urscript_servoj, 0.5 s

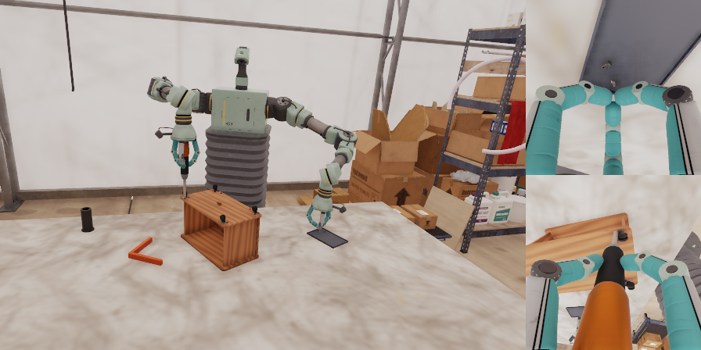R joints 105 15 -106 60 -104 102 6, 631 -111 313, 4 3 -100, -100 -7 -4, 22, tips 0 -21 144, 16 8 144, -15 10 144. L joints 55 62 -76 88 -125 83 7, 451 422 23, -2 -8 -100, 99 12 -3, 5, tips 0 10 133, 9 -5 133, -9 -6 132. Torso joints 401. Base. Camera 1869 270 705, -95 -7 -31, -9 99 6
servoj([1.8404, 0.2664, -1.8439, 1.0435, -1.8077, 1.7795, 0.1074]) # right
rq_move(216) # right
set_thumb([0.000, -0.021, 0.144]) # right
set_index([0.016, 0.008, 0.144]) # right
set_middle([-0.015, 0.010, 0.144]) # right
servoj([0.9522, 1.0906, -1.3340, 1.5274, -2.1763, 1.4531, 0.1246]) # left
rq_move(246) # left
set_thumb([0.000, 0.010, 0.133]) # left
set_index([0.009, -0.005, 0.133]) # left
set_middle([-0.009, -0.006, 0.132]) # left
set_torso([0.401])
set_base([0.000, 0.000, 0.0000])

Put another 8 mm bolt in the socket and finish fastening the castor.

servoj([1.8008, 0.2641, -1.8495, 1.0390, -1.8149, 1.7523, 0.1175]) # right
rq_move(239) # right
set_thumb([0.000, -0.020, 0.144]) # right
set_index([0.014, 0.007, 0.144]) # right
set_middle([-0.013, 0.009, 0.144]) # right
servoj([0.9542, 1.0854, -1.3353, 1.5197, -2.1767, 1.4553, 0.1213]) # left
set_thumb([0.000, 0.011, 0.133]) # left
set_base([0.000, 0.000, 0.0001])
